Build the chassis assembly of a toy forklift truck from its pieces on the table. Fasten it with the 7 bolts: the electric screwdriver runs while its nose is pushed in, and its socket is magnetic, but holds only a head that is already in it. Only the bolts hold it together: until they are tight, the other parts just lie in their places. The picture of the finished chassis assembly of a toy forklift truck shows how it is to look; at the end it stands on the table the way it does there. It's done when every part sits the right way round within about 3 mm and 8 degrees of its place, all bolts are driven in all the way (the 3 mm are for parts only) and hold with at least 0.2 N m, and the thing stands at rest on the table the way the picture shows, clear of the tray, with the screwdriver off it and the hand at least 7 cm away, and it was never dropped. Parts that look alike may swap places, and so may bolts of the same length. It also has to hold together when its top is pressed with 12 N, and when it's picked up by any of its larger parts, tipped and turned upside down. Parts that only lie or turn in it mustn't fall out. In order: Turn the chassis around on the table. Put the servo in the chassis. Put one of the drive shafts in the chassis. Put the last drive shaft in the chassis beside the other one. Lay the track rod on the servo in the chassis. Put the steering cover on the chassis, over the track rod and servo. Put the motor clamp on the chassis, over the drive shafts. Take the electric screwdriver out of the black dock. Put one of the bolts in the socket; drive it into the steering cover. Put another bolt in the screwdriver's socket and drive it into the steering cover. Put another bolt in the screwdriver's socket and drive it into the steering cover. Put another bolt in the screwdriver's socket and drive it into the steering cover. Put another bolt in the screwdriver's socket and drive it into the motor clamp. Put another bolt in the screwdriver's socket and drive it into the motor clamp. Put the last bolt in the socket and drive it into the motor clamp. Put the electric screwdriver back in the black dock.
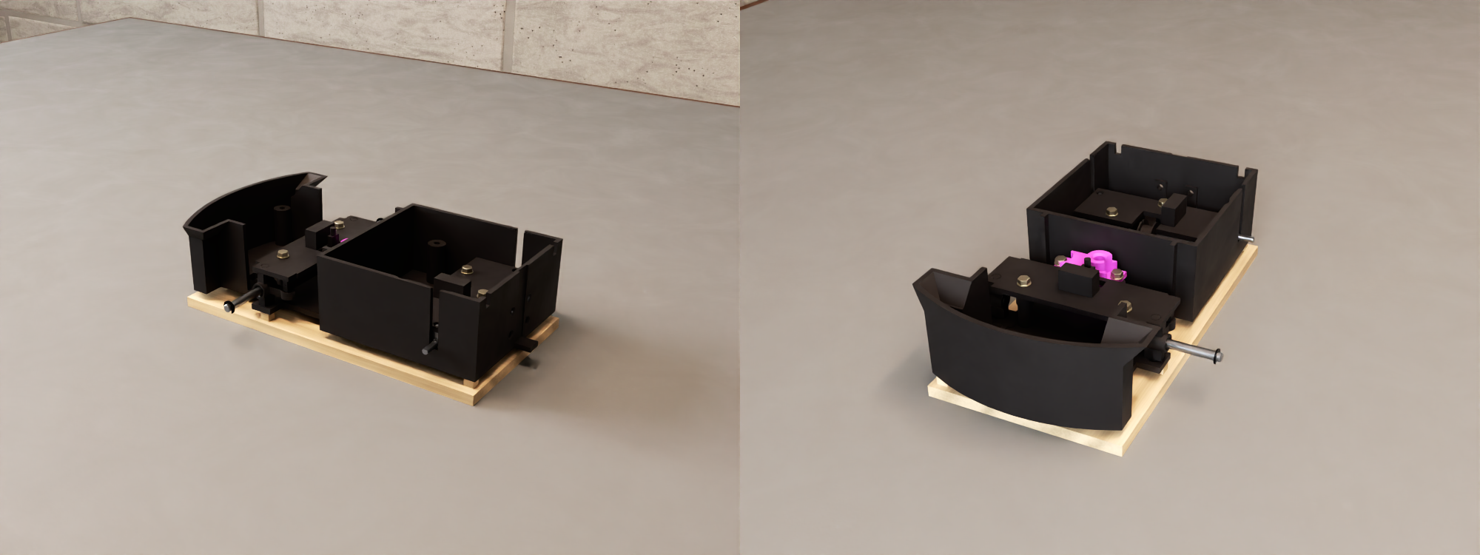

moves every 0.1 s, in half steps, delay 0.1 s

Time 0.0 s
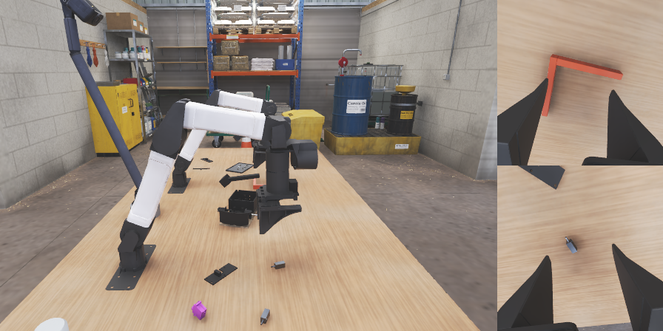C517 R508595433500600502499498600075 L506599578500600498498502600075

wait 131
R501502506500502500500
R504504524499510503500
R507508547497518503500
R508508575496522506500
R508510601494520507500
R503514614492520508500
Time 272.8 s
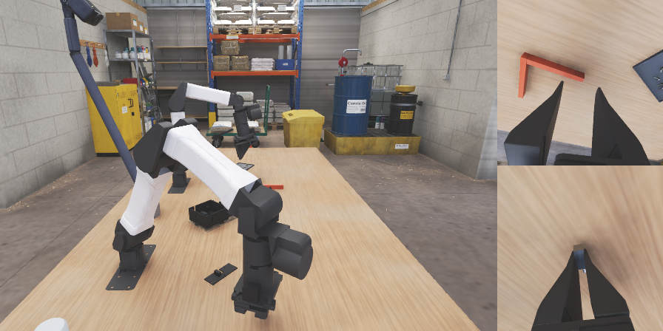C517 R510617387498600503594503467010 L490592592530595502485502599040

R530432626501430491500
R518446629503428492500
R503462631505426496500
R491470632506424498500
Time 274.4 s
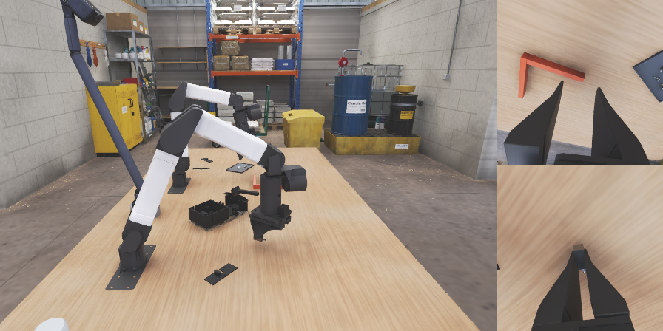C517 R506617455497600502555500584010 L490592592530595502485502599040

R493544514503490503500
R498536510
R498530510503494503500
R496526510
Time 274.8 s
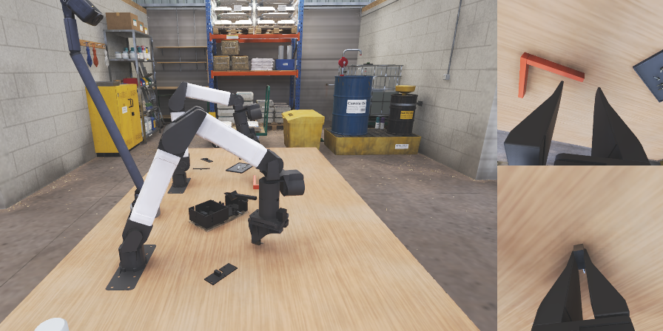C517 R505621456497600502552500585010 L490592592530595502485502599040

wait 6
R497522508502496504511
R497510503501498502500
R499500498499500498500
R499496498
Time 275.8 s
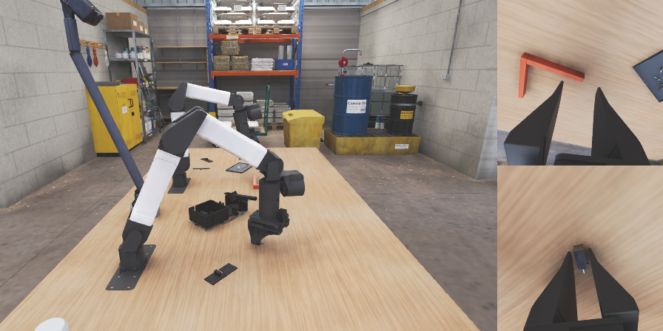C517 R505621456497600502552500585021 L490592592530595502485502599040

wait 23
R496484495499496498500
R491466489497492499500
R486450487496482500500
R480436484493470503500
R483434485492454506500
R487444486491438510516
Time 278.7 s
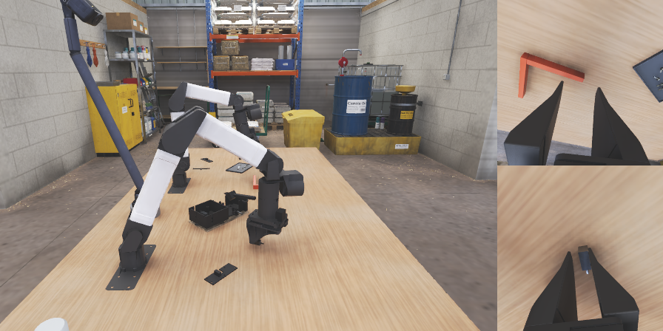C517 R503619455494600501549502587021 L490592592530595502485502599040

R486456488490422513500
R484468487490412517522
R485480485488406523500
R486488482487402525500
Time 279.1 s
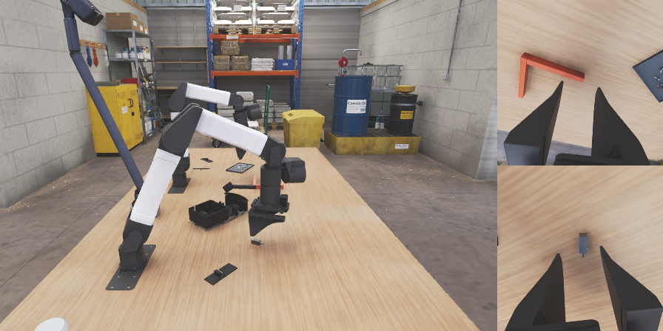C517 R504611455495600498524503597050 L490592592530595502485502599040

R490490481487402525500
R494490481489400524500
R498494481490400524500
R504498483491400525500
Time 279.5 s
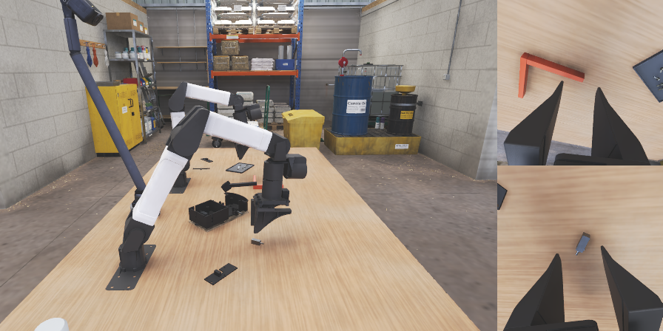C517 R504609455489599490477507597050 L490592592530595502485502599040

R510506487491402525500
R515510489491402525500
R517518495491408525500
R516524497493414525500
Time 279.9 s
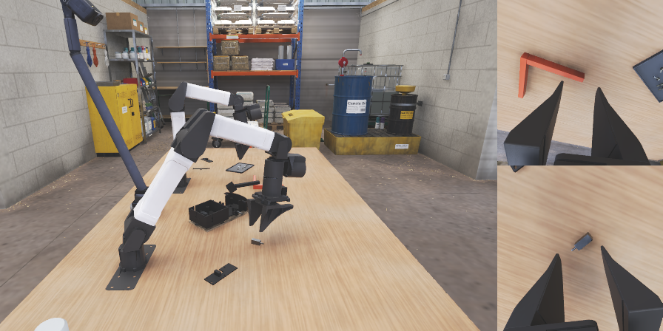C517 R505609455487598484439505579050 L490592592530595502485502599040

R513526501492428523500
R508526499493444518500
R506520498491460515500
hold
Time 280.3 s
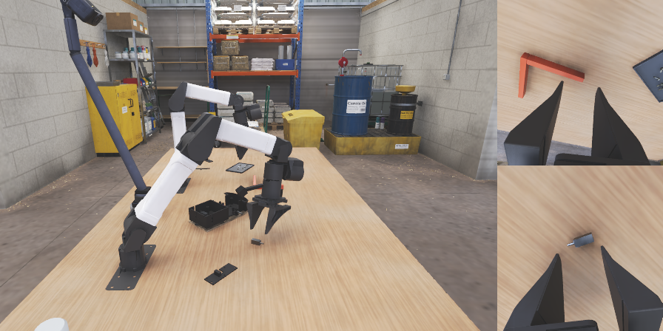C517 R507612456485597479419500559050 L490592592530595502485502599040

hold
hold
R502504495493490505500
hold
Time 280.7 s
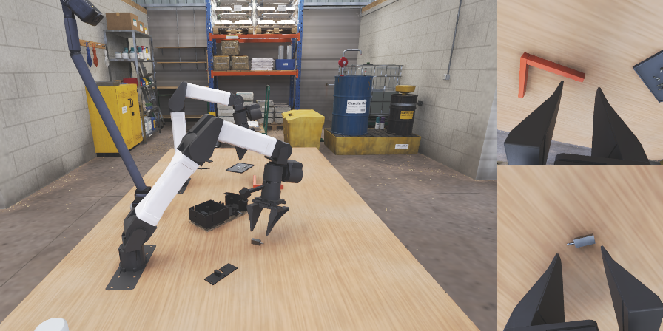C517 R507613456484596477415499552050 L490592592530595502485502599040

hold
hold
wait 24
R507504495497492499500
R517502495502490488500
